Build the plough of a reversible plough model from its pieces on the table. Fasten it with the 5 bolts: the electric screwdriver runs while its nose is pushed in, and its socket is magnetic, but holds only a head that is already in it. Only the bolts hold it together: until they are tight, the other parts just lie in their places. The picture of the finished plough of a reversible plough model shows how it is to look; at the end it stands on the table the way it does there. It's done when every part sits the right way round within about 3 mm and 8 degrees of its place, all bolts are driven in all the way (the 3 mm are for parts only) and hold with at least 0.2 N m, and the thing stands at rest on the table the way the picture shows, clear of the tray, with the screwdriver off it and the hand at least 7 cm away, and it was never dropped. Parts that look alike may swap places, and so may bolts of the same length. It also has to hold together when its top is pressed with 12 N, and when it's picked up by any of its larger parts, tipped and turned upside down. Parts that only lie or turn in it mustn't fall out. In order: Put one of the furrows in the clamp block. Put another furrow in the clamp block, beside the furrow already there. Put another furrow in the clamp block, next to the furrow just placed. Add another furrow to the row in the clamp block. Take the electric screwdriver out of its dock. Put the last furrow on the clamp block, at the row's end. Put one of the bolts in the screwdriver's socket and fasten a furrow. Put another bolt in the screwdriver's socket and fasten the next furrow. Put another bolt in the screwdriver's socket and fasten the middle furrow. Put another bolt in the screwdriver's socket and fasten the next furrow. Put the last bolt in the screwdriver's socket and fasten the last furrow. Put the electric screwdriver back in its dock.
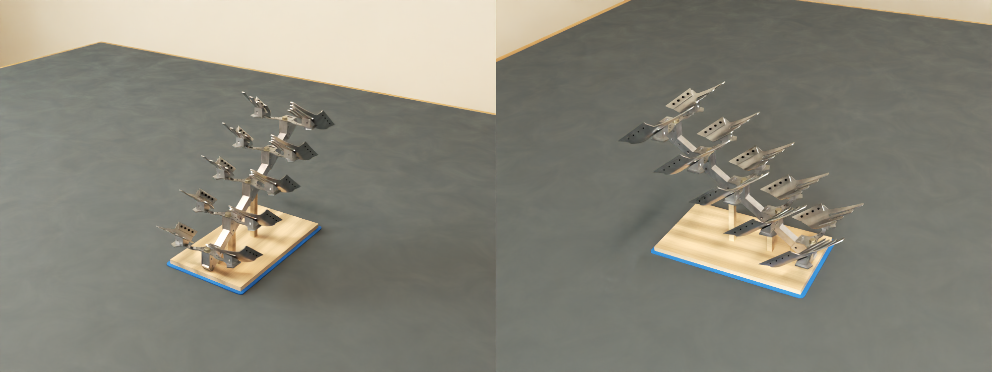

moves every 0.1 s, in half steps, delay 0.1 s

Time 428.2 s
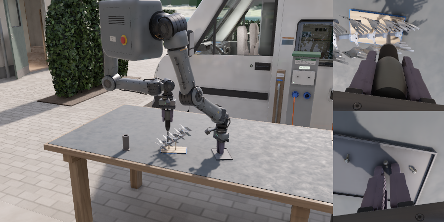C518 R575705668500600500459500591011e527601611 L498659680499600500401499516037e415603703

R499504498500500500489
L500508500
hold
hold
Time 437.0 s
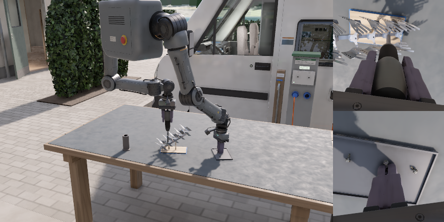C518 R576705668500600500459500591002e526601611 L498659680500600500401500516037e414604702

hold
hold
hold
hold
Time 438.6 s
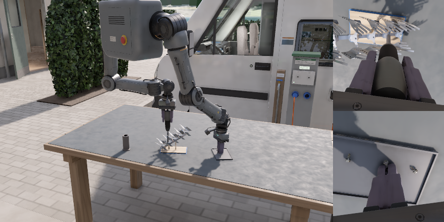C518 R576705668500600500459500591002e526601611 L498659680500600500401500516037e414604702

R498496501 L498504501502496499500
R498486501 L498498501502492499500
R498478501501502502500 L498492501500492500500
R500474500500506504500 L500484500
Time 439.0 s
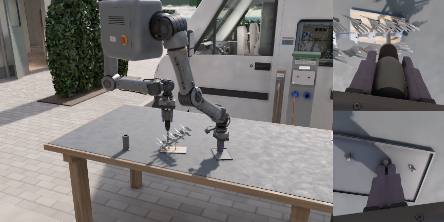C518 R575702668499600500459500591002e525602609 L498658680500600500401500512037e414604703

R499478503499512507500 L499468503
R498484505499518512500 L500454504
R496486509500524516500 L501456502499502498500
R495484507500530521500 L502462499500502496500
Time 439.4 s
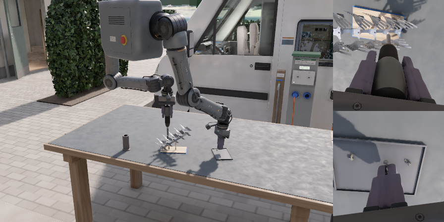C518 R575698669491600500472497596002e523602613 L498650681501600500401501512037e416603710

R495482507497534524500 L507464496500504491500
R494480510495536525500 L513462495500510487500
R495478512493536524500 L523454492500514482500
R492480511493536524500 L531444490500516475500
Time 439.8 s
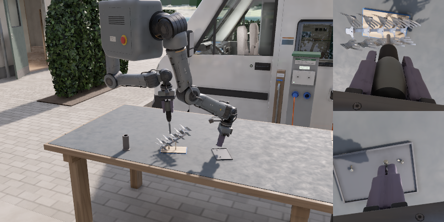C518 R573694671473596502500498600002e524600622 L500642680510599500402510518037e417602714

R494480510491534525500 L543446486503518471500
R494480510488532524500 L549454485505520470500
R497480511489528522500 L559470482505520470500
R497484506492522518500 L563490478506518469500
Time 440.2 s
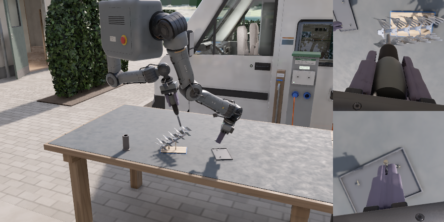C518 R572689674456590504524507597002e529597629 L511632677532595500411531533037e419601716

R497490504493516513500 L563514478508518468500
R499494503495510507500 L559532482511518469500
R499498503497504504500 L552544488513516470500
R500500500 L550550491516514471500
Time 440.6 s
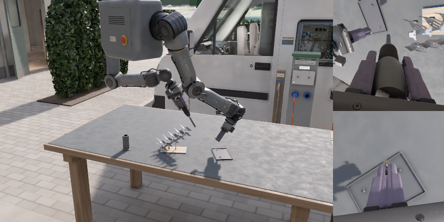C518 R571688674451587504531513594002e531595631 L524638672553585502425546547037e417603710

L545554494519512472500
R500500500 L540554494520512474500
L535550497518510479500
L530542500515506485500
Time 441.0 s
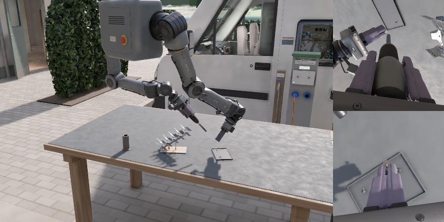C518 R571688674451587505531513594002e531595631 L533650671568573508439551560037e420603710

L523534501509504491500
L521526500506502494500
L516516500503500496500
L511510499
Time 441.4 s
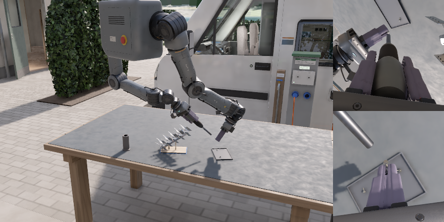C518 R571688674451587505531513594002e531595631 L538656671572569510442551564037e423603708

L503506501
hold
hold
hold
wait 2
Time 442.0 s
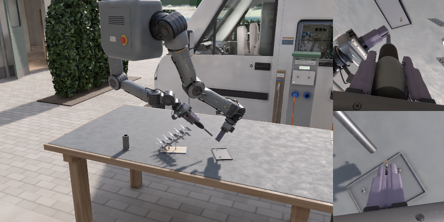C518 R571688674451587505531513594002e531595631 L539657671572569510442551564037e424603707

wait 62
L502500499
L503502501
L505504502
L510506502
L513506502
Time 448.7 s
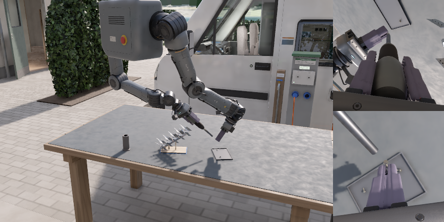C518 R571688674451587505531513594002e531595631 L539658671572569510442551564037e424603707

L513506502
L510508502
L507506501
L505504502
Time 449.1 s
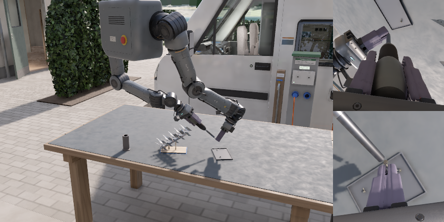C518 R571688674451587505531513594002e531595631 L542660672572569510442551564037e426603706

R500498500 L504502500
L504500498
L502500499
L503502501
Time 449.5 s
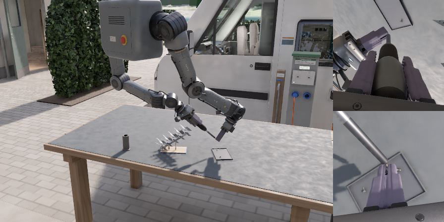C518 R571687674451587505531513594002e531595631 L543661672572569510442551563037e427603706

hold
hold
L502500504
hold
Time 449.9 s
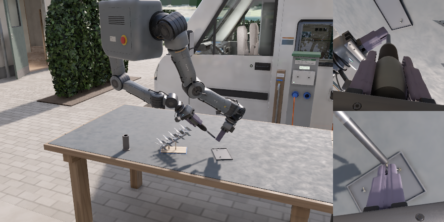C518 R571688674451587505531513594002e531595631 L543661672572569510442551564037e427603706

hold
L502500504
hold
R499498503505496502500
R500500504515486499500 L502500504
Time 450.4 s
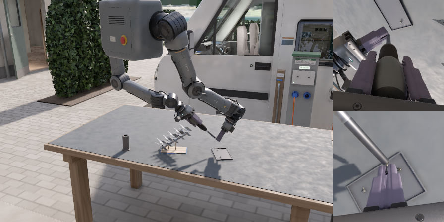C518 R571687674451587505531512594002e531595631 L543661672572569509442551564037e427603706

R500500504523476497500
R499500507525474496500 L503502501
R499498507525474496500
R498498505525474496500
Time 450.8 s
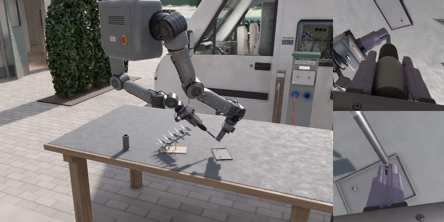C518 R572688676452587511515495599001e530596630 L543661672572569510443552564037e427603706

R497498504520478499500 L502502499497496499500
R497498504510488502500 L500502500487488498500
L503500501480482497500
L503500501478480498500
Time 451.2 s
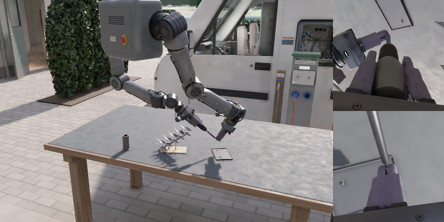C518 R572688676452586515503484599002e531595630 L543661672572568510440555559037e426603705

R497498499500500500500 L500500500478480498500
L500502500478480496500
L501502502480478497500
L503500501480478497500
